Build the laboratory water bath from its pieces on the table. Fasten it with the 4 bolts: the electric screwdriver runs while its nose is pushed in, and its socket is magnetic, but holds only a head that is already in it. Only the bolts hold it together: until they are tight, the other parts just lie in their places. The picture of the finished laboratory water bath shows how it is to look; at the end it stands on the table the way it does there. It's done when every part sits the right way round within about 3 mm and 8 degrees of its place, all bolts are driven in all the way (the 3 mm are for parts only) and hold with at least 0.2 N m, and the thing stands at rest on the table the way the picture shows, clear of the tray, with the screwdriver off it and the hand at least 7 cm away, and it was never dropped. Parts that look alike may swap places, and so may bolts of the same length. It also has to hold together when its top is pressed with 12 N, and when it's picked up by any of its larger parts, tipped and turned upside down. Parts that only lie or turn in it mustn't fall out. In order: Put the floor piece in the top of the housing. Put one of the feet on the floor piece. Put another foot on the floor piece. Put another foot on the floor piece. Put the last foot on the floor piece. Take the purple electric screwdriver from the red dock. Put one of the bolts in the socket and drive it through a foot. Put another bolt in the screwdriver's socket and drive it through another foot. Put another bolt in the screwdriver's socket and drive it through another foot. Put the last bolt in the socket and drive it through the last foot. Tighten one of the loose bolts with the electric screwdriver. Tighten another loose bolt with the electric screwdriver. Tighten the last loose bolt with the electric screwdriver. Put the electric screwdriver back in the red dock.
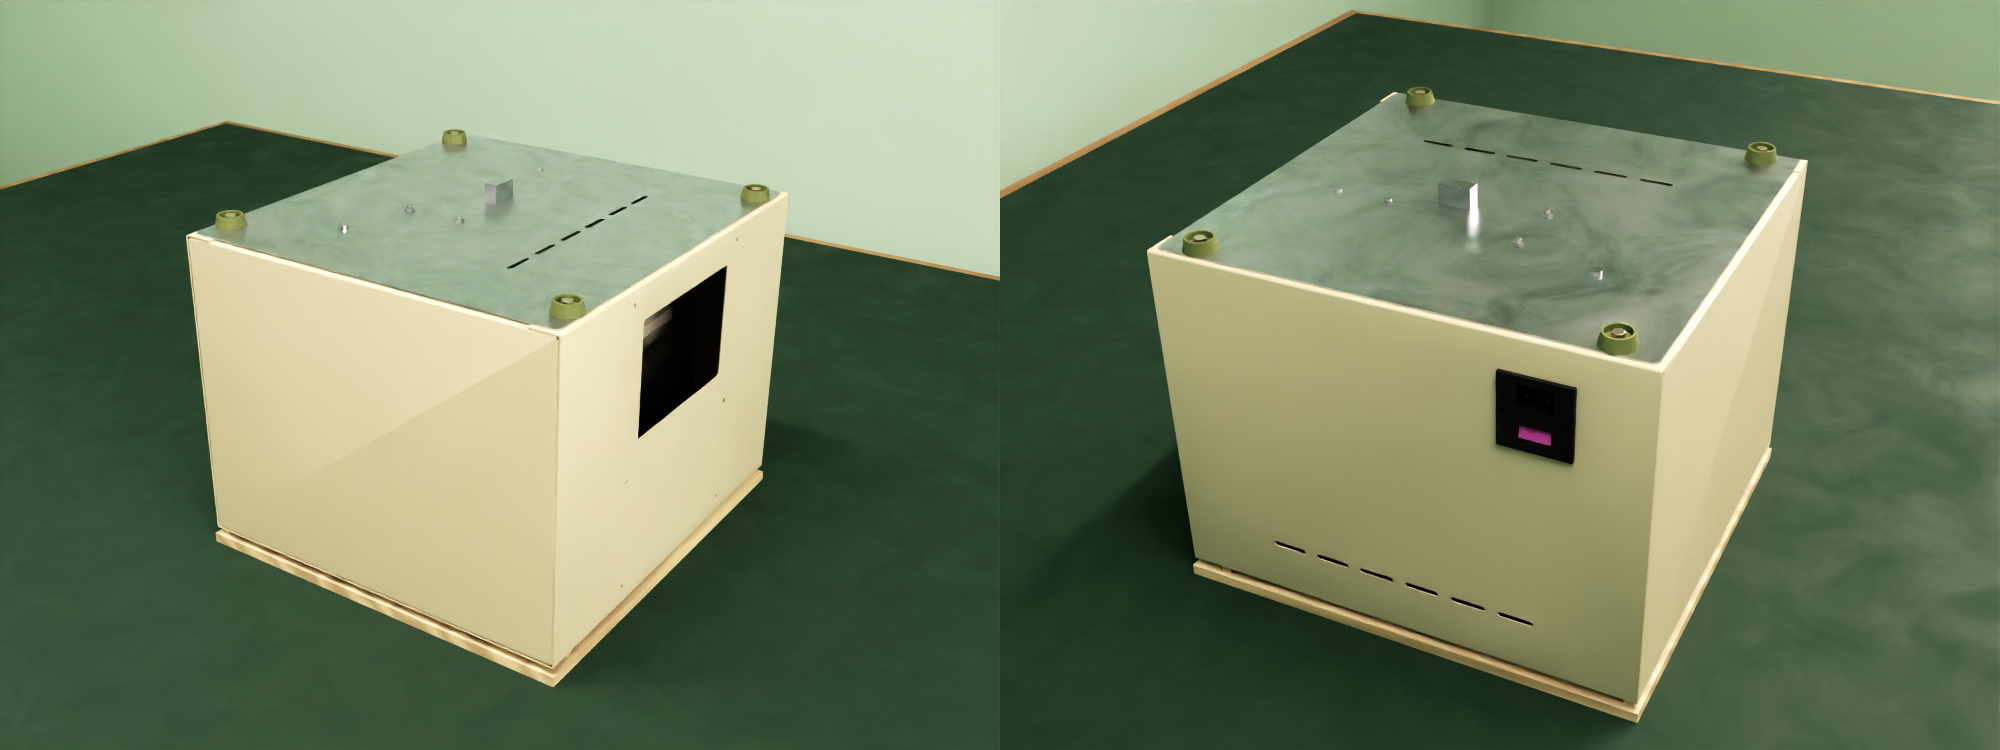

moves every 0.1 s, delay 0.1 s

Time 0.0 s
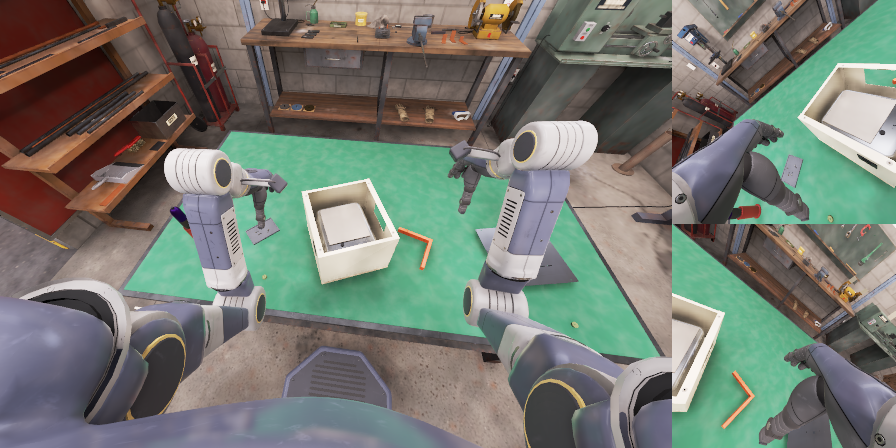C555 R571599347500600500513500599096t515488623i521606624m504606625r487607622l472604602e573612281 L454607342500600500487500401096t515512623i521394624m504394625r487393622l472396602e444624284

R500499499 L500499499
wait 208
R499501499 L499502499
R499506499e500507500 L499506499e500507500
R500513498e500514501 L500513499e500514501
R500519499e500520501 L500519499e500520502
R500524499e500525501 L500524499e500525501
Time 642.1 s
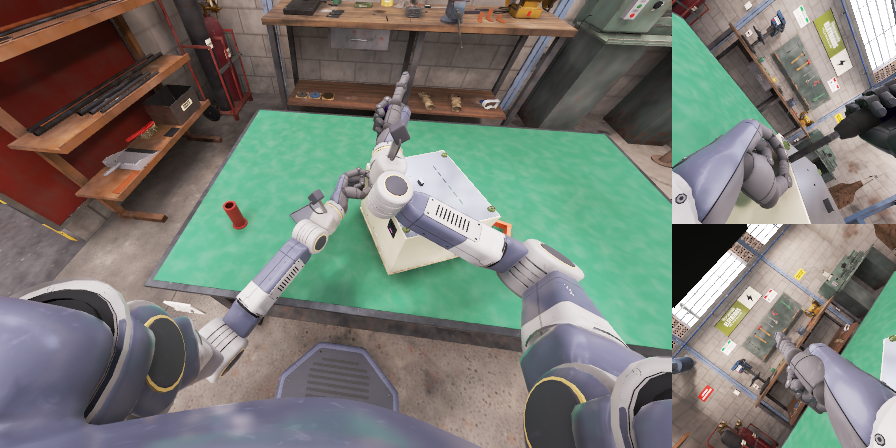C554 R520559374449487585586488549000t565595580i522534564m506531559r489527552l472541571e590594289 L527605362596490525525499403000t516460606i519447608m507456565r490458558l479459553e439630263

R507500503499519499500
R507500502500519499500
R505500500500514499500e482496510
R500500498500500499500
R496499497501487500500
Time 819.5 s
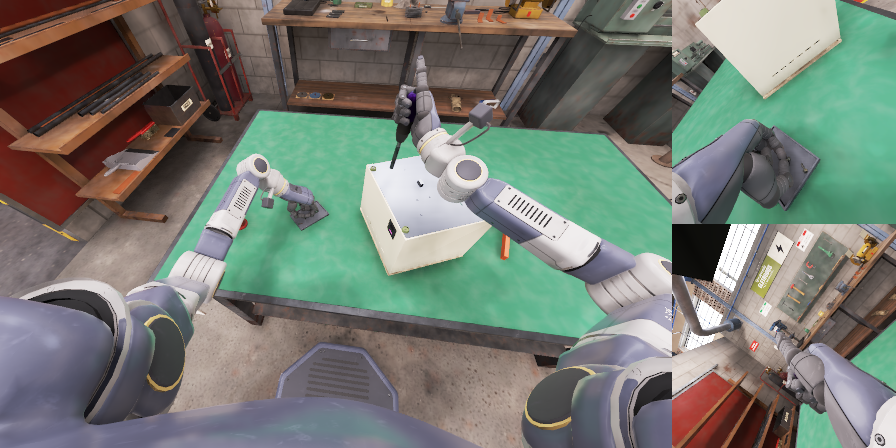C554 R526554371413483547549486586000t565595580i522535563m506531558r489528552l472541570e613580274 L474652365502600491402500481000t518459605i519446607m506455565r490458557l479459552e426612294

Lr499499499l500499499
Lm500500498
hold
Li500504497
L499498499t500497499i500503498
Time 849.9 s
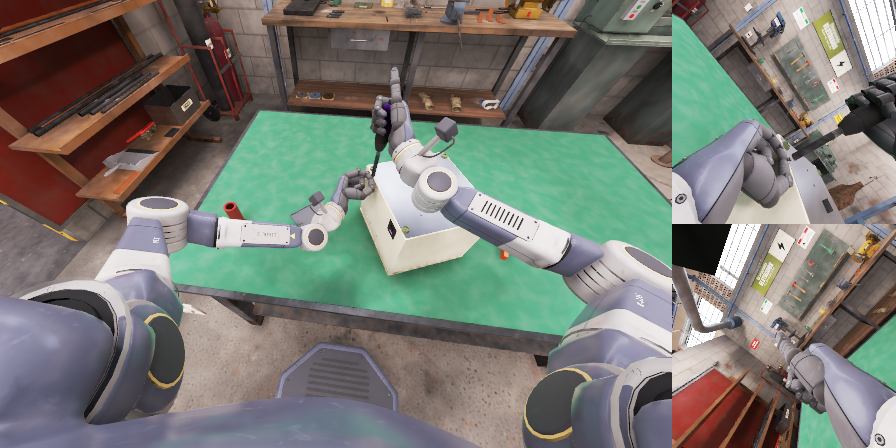C554 R514558368413484547549486586000t565595580i522535563m506531558r489528552l472541570e608581280 L527606362596490526526500403000t518460606i520447607m507455566r490458558l479459553e416586310

R500501499 Lt500498499
R500501499
hold
R500500498
R500500498
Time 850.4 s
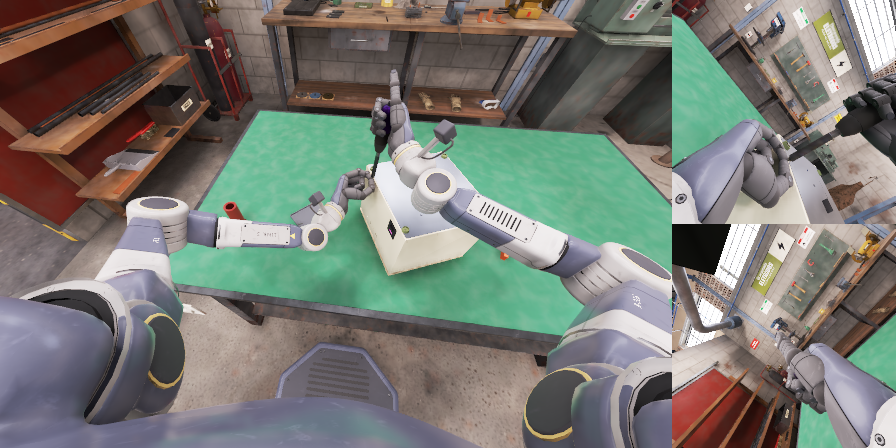C554 R514559368413484547549486586000t565595580i522535563m506531558r489528552l472541570e608582280 L527606362596490526526500403000t518460606i520447607m507455566r490458558l479459553e416586310

R500500499
R500500499
R500500499
R500501499
hold
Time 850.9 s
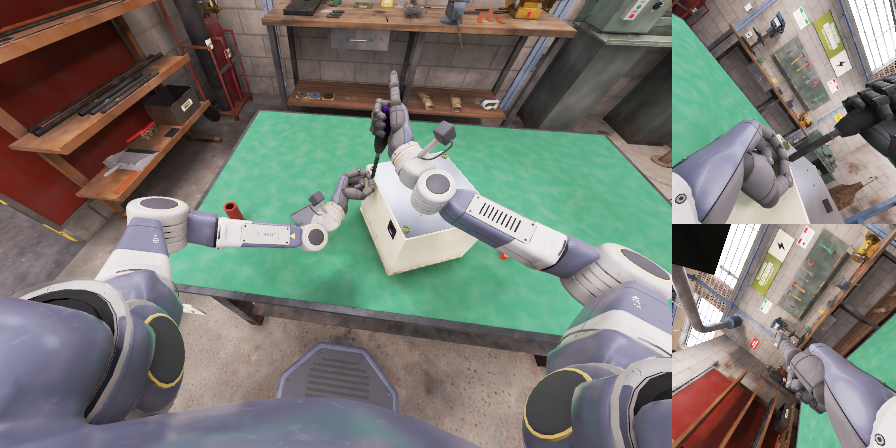C554 R514559368413484547549486586000t565595580i522535563m506531558r489528552l472541570e608583280 L527606362596490526526500403000t518460606i520447608m507455566r490458558l479459553e416586310

R500500498
R500501498
hold
R500499499 L500499499
hold
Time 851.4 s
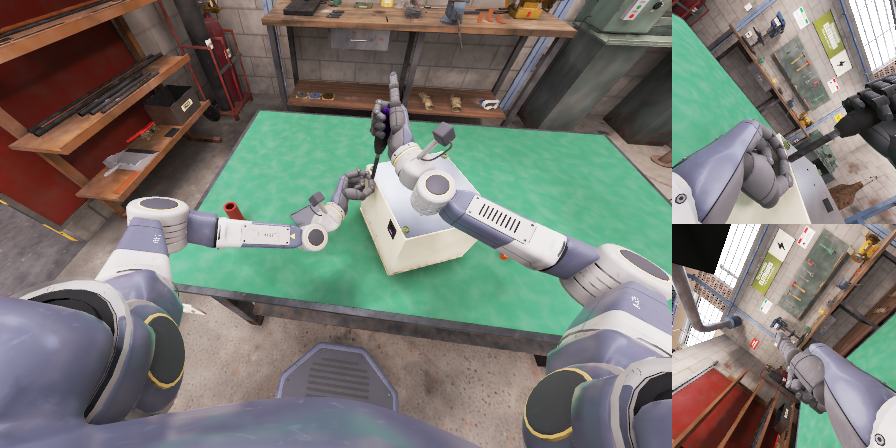C554 R513560368413484547549486586000t565595580i522535563m506531558r489528552l472541570e608583279 L527606362596490526526500403000t518460606i520447608m507455566r490458558l479459553e416586310

hold
hold
Lt501498499
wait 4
R500500499
R500501499
hold
hold
R501500498
hold
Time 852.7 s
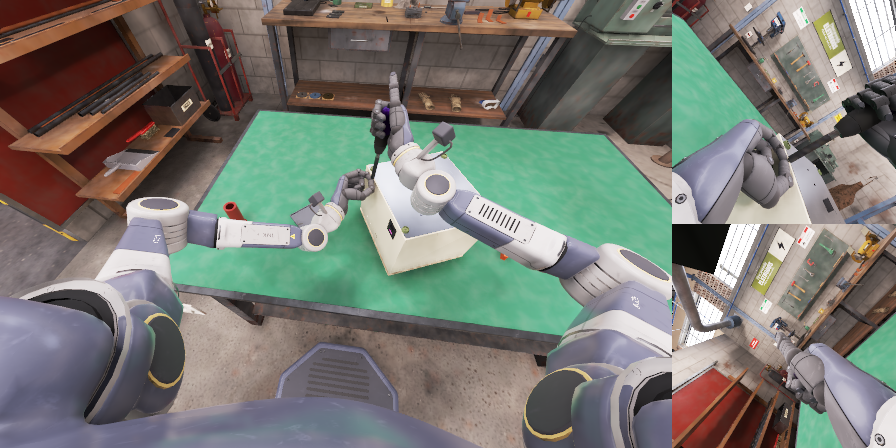C554 R513560368413484547549486586000t565595580i522535563m506531558r489528552l472541570e607583279 L527606362596490526526500403000t518460606i520447607m507455566r490458558l479459553e416586310

R500500500 Li500503498
R499500502
hold
hold
R500500498
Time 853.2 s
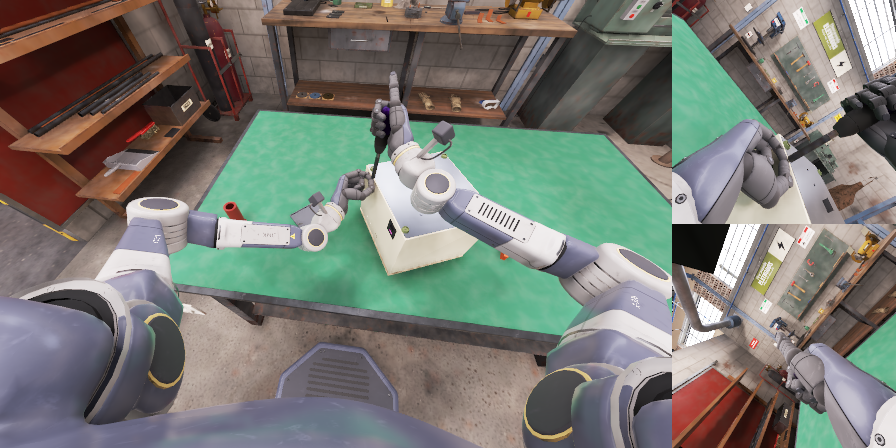C554 R514560369413485547549486586000t565595580i522535563m506531558r489528552l472541570e607583280 L527606362596490526526500403000t518460606i519447607m507455566r490458558l479459553e416586310

R502500497
hold
hold
R500500500
R499500502
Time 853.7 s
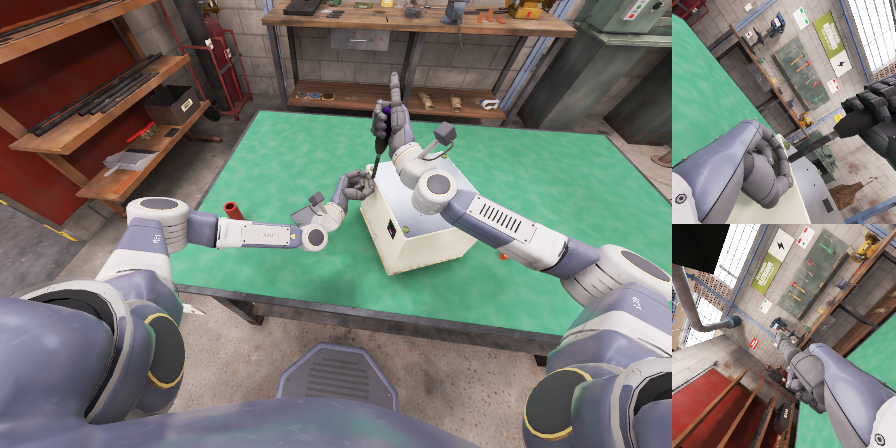C554 R514560368413484547549486586000t565595580i522535563m506531558r489528552l472541570e608583279 L527606362596490526526500403000t518460606i519447607m507455566r490458558l479459553e416586310

hold
hold
R501500499
R502500498
R502499497
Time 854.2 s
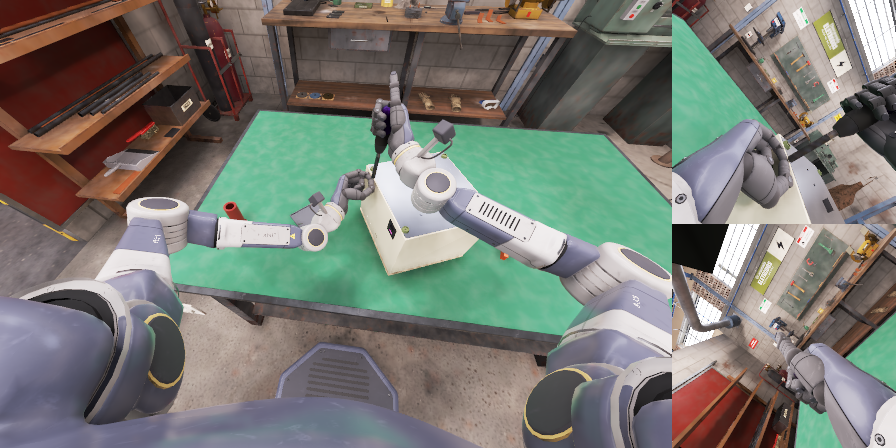C554 R514560369413485547549486586000t565595580i522535563m506531558r489528552l472541570e608583280 L527606362596490526526500403000t518460606i519447607m507455566r490458558l479459553e416586310

hold
R501500500
R500500500
R499500500
hold
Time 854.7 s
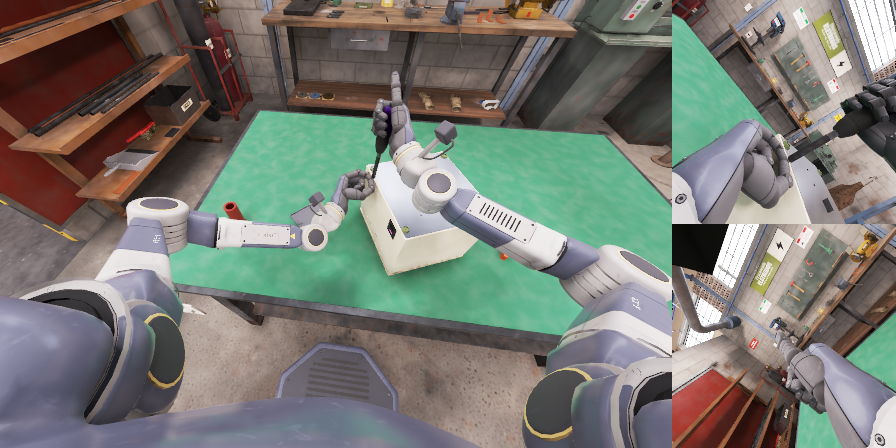C554 R515560369413484547549486586000t565595580i522535563m506531558r489528552l472541570e608583279 L527606362596490526526500403000t518460606i519447607m507455566r490458558l479459553e416586310

hold
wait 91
R500499498
L500498499
hold
R499498498 L500497498
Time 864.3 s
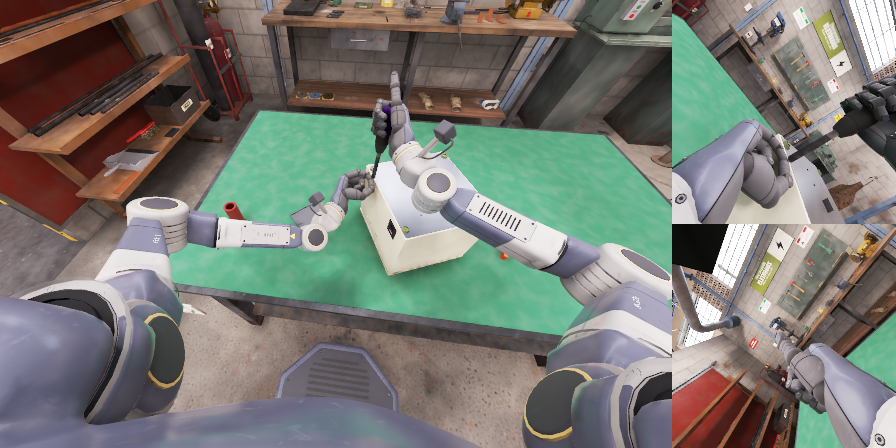C554 R514560369413484547549486586000t565595580i522535563m506531558r489528552l472541570e608583279 L527606362596490526526500403000t518460606i519447607m507455566r490458558l479459553e416586310

hold
R499498497 L500497499
hold
hold
hold
hold
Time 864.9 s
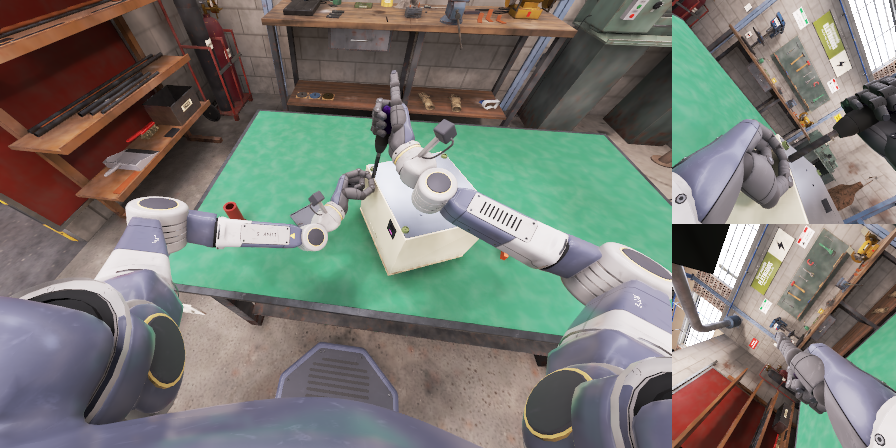C554 R514559369413485547549486586000t565595580i522535563m506531558r489528552l472541570e608582280 L527606361596490526526500403000t518460606i519447607m507455566r490458558l479459553e416586310

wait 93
R500499499500501500500
R501499501500506500500
R501499502500511500500
R501500503500514500500
R501500503500514500500
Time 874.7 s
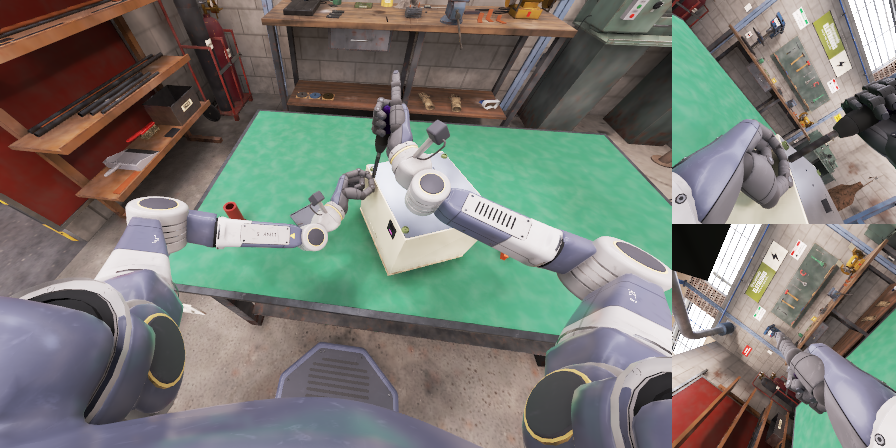C554 R515559370419485556558486580000t565595580i522535563m506531558r489528552l472541570e606581282 L527606361596490526526500403000t518460606i519447608m507455566r490458558l479459553e416586310

R502500503500514500500
R502500503500514500500
R503500503500514500500
R504499503500514500500e483503513
R504499503500514500500
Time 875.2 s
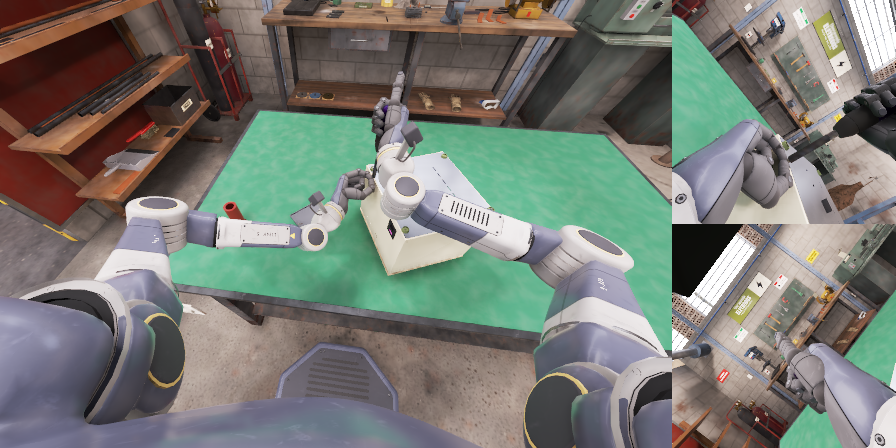C554 R517560373436486576577486562000t565595580i522535563m506531558r489528552l472541570e599583288 L527606361596490526526500403000t518460606i519447608m507455566r490458558l479459553e416586310

R503499502500512500500
R502499500500507500500
hold
hold
R500499499
hold
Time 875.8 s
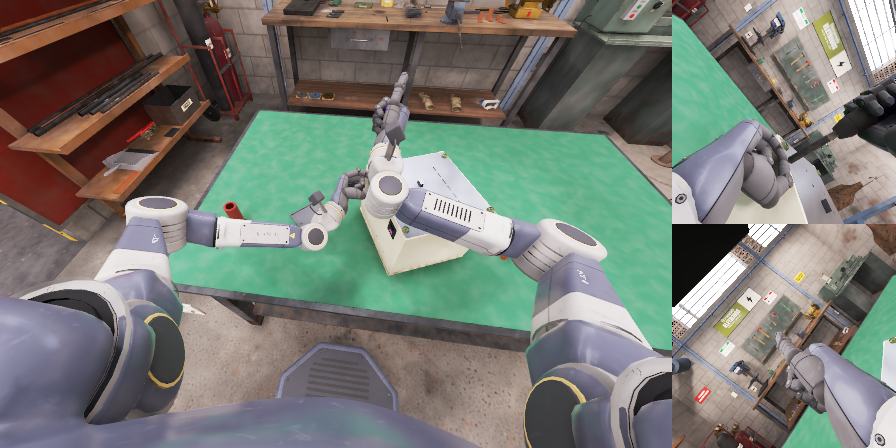C554 R519560374448487584585486551000t565595580i522535563m506531558r489528552l472541570e593584293 L527605361596490526526500403000t518460606i519447608m507455566r490458558l479459553e416586310

hold
hold
hold
hold
hold
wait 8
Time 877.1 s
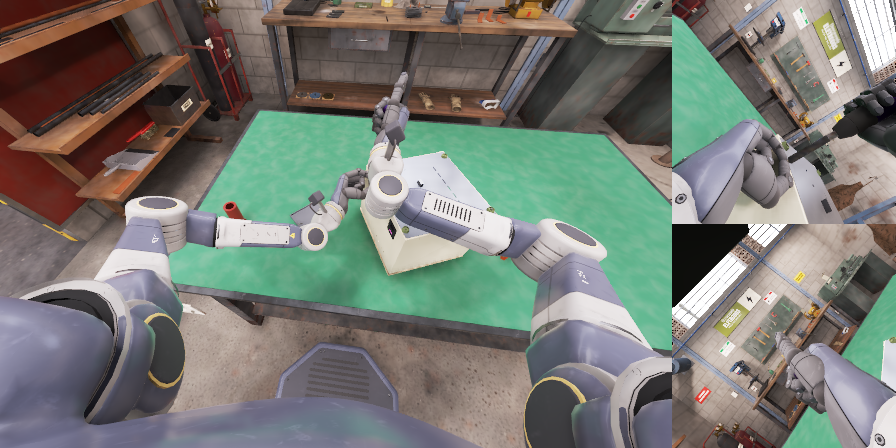C554 R519560374447487584585486551000t565595580i522535563m506531558r489528552l472541570e593584293 L527605361596490526526500403000t518460606i519447608m507455566r490458558l479459553e416586310

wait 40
Li501503497
hold
Lt500498500
hold
R500499499500503500500
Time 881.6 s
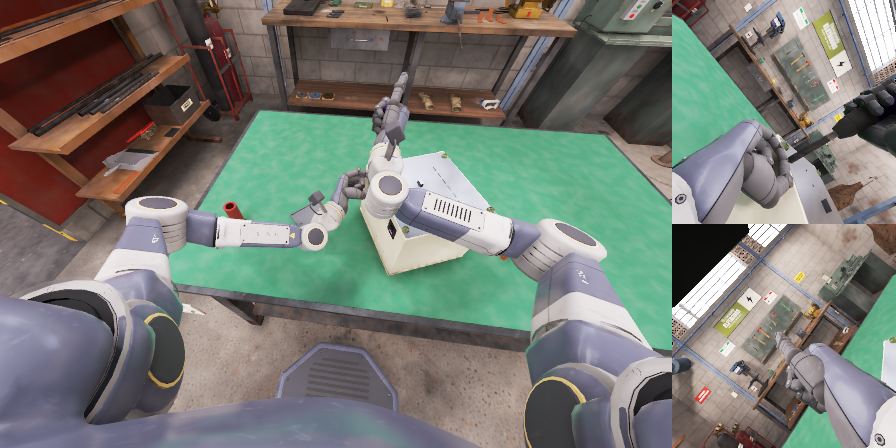C554 R519560374447487584585486551000t565595580i522535563m506531558r489528552l472541570e593584293 L527605361596490526526500403000t518460606i519447607m507455566r490458558l479459553e416586310

R502499501500508500500 Lt500497499
R503499502500512500500e480510507 Lt500497498i500501500
R504500502500513500500
R504500501500514500500e477510507
R505500501499514500500e475512505
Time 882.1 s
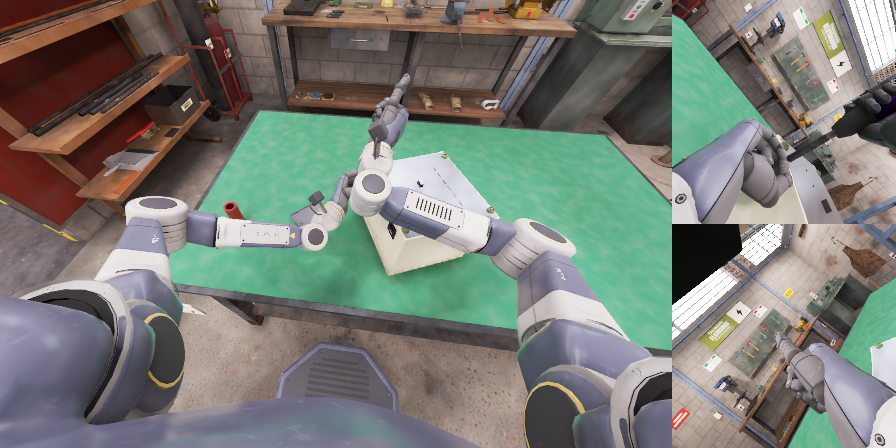C554 R521560376463487592593487535000t565595580i522535563m506531558r489528552l472541570e586587295 L527606361596490526526500403000t518459606i519448606m507455566r490458558l479459553e416586310

R505499501499514499500
R505499501500514499500e477506506
R504499500500512500500
R503499500
L501499499
